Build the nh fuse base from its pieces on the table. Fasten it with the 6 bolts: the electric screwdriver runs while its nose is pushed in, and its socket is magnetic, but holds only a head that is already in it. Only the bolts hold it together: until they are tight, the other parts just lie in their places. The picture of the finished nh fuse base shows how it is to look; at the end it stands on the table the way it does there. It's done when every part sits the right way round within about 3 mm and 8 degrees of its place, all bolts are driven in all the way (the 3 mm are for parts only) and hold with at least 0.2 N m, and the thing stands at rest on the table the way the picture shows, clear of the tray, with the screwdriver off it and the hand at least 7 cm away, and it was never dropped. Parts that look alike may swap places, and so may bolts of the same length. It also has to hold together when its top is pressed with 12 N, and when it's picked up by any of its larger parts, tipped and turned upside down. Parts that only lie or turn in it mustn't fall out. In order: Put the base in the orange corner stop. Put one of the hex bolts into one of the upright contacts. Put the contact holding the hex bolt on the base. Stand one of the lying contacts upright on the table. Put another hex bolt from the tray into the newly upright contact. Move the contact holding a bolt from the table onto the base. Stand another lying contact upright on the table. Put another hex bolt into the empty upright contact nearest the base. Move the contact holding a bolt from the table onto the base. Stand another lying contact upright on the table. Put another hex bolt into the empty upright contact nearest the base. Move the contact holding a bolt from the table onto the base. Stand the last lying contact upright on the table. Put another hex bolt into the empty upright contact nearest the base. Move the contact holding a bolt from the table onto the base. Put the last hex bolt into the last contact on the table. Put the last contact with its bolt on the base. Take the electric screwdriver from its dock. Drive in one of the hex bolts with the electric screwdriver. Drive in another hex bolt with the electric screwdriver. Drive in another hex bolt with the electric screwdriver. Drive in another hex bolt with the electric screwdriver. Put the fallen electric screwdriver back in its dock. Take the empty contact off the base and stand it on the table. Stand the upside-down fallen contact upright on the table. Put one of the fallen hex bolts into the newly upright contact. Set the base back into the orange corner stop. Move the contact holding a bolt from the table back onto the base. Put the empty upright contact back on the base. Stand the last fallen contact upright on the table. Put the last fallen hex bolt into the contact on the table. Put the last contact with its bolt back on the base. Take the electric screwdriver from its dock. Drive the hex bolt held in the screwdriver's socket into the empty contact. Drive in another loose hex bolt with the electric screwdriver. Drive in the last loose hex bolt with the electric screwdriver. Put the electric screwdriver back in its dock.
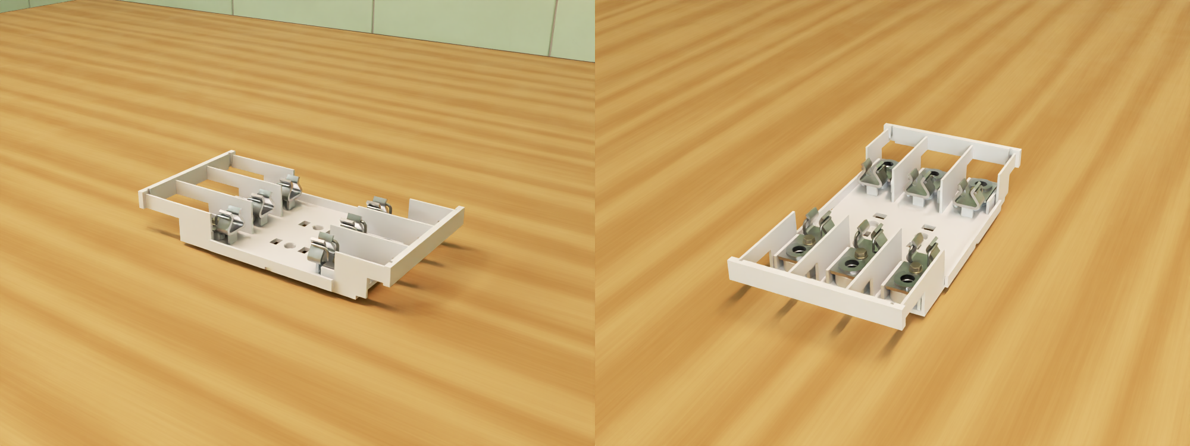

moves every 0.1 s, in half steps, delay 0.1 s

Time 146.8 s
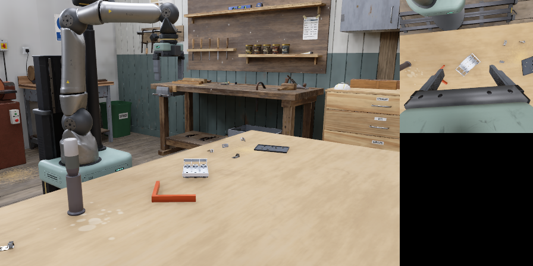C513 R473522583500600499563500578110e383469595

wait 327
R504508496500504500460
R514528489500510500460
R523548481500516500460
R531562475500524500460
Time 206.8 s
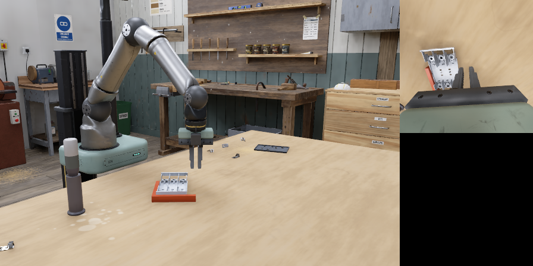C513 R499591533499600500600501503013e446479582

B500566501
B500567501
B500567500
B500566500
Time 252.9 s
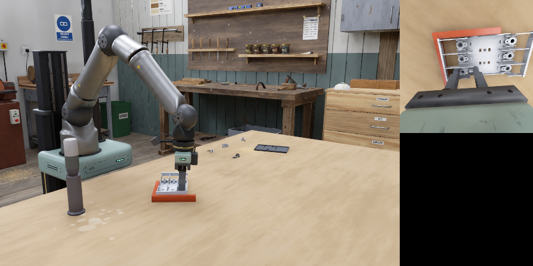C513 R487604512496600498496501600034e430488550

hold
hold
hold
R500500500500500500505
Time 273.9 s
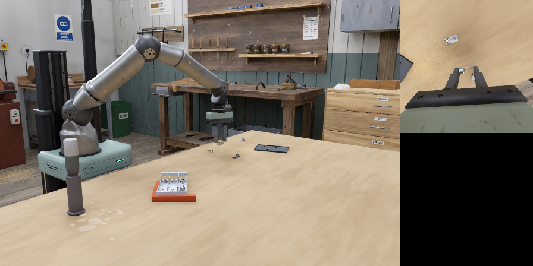C513 R522594625500600499410499456033e452494587

R485514429545506520500
R487512431545506520500
R485510433545506520500
R483510431543506518500
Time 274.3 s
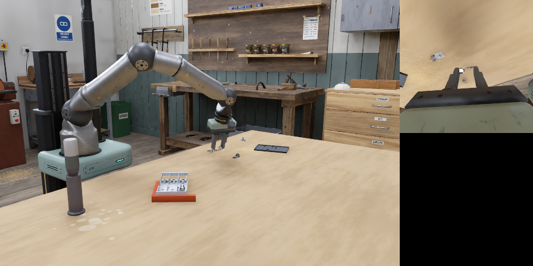C513 R518596609485593533409500459033e451502562

R485510437541506516500
R492512452535504514497
R499514468524502509500
R499518482510502504500
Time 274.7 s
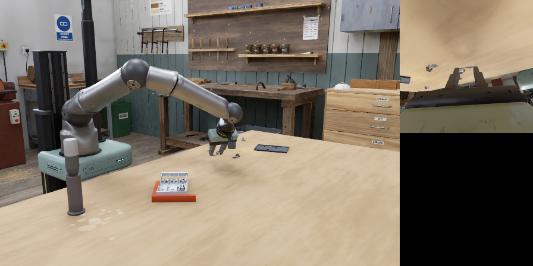C513 R516598597477578558407500463033e449515544

R500518492
R500516498
R500514500
R500510500
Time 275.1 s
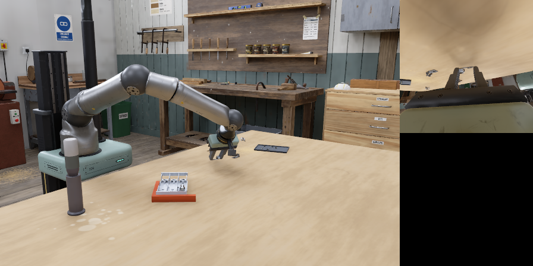C513 R516602595477576560407501464033e449520541

R500504498
hold
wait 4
R500502500
R500504500
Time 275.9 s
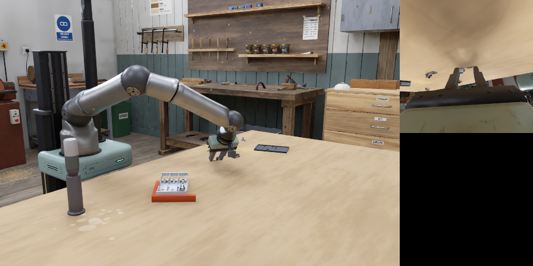C513 R516603595477576560407501464033e449520541

R500506500
R500506500
R500504500
R500502500
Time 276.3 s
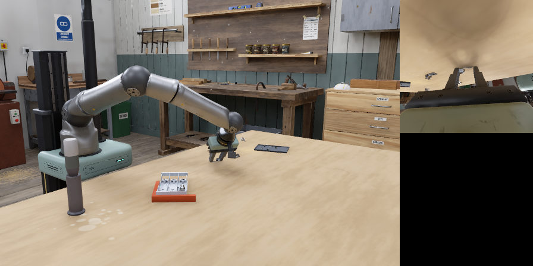C513 R516604595477576560407500464033e450521541

R500502500
hold
R500502500
hold
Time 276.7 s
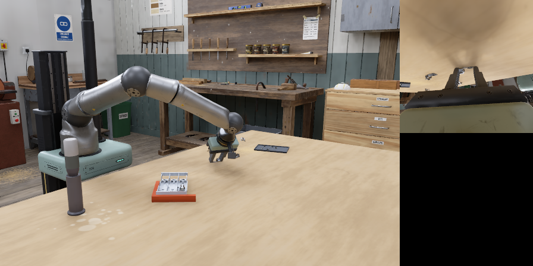C513 R516604595477576560407501464033e450521541

hold
hold
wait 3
R500500500500500500515
R500500500500500500509
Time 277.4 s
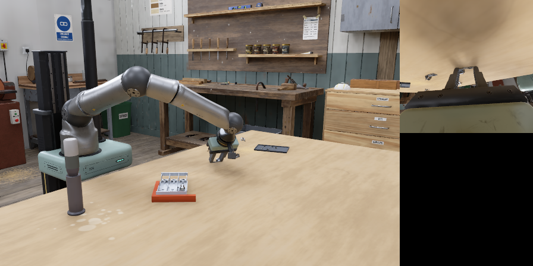C513 R516604595477576560407500464033e450521541

hold
hold
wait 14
R500498500
R498478500
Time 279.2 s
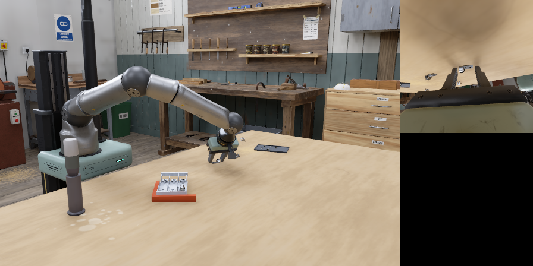C513 R516604595477576560407501464042e450521541

R500454500500500500497
R510442510492494498500
R525446523482488493497
R542466538471484487500
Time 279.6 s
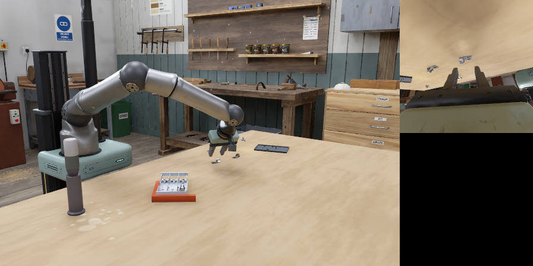C513 R517596595476578558407500462039e449516543

R554488546463480484497
R561500553461476480500
R559504555461476476497
R559506553461478474500
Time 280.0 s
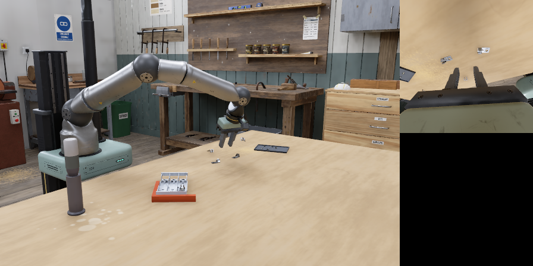C513 R528592605480592533414500448033e457511561

R560506551461476472497
R562502551463476470500
R562500551465476470497
R563500553466476468500
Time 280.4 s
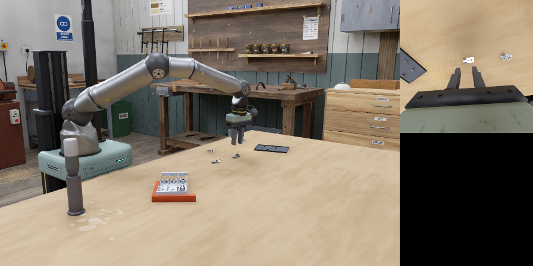C513 R543592619500600499427499432024e463510587

R565502555466476466497
R563500555468476463500
R561500555470474461497
R561502553472474459500e499510562
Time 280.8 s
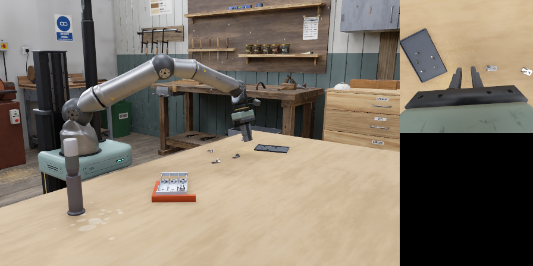C513 R555593629524595480438499421021e464511600

R563504555474476459497
R561504553476476457500
R557502553478474457500
R555504554480474457500
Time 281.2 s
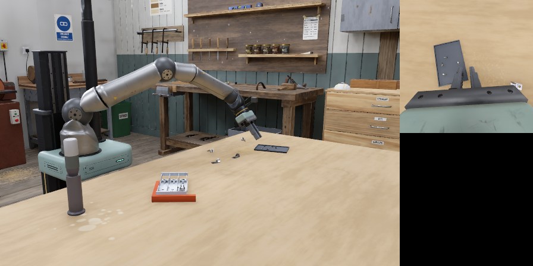C513 R568593641556577470454499411015e464515615

R554510552484476457500
R544516544488480464500
R529522529491486476503
R517526513495492486500
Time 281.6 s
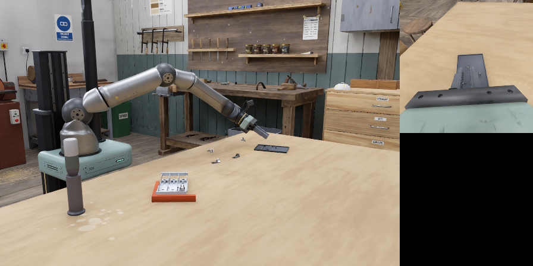C513 R579594652581553474470499405015e463522627

R506524504500498494497
R500518500
R500512500500500500497
R502506498
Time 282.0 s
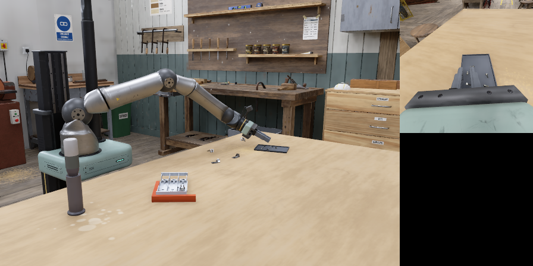C513 R582599654585547475472499404014e464527630

hold
R500502498
hold
hold
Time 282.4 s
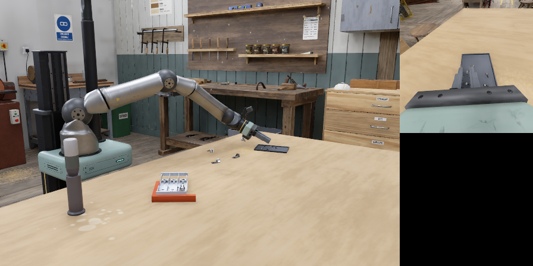C513 R582600654585547475472499404013e464527630

hold
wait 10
R506510498500504500500
R512522493500508500500
R510524494500508500500
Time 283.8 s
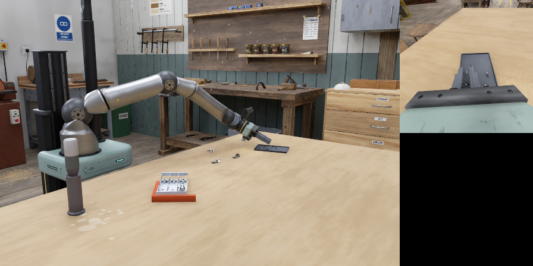C513 R583602654584547474470499404013e464529630

R506512498
R504506502500502500500
R504504500
R502502500500502500500
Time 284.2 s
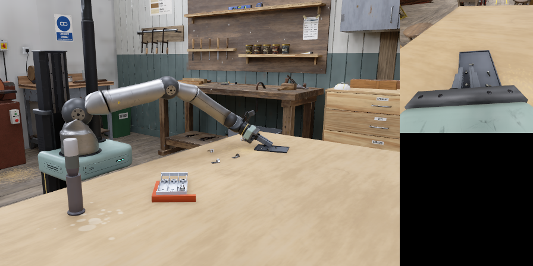C513 R584604653583547471467499405013e465534631

R502502498
hold
R502504498
hold
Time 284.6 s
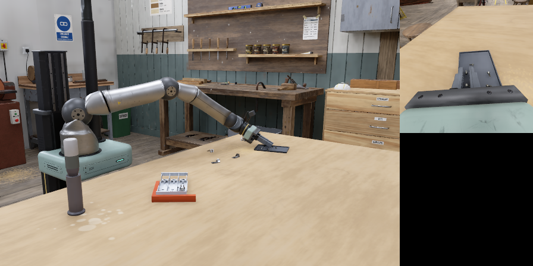C513 R584604653583547470467499406013e466535631

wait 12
R498502502
R498502502500496502500
R498502502
hold
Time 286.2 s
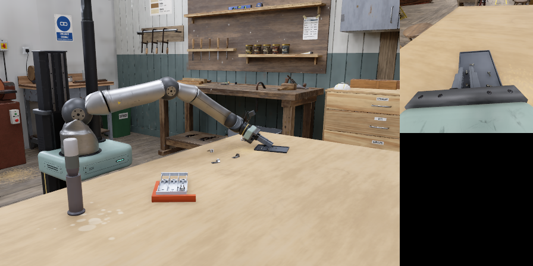C513 R584604653583547471468499405013e466535631

hold
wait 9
R500502500500500500497
hold
R500502500500500500497
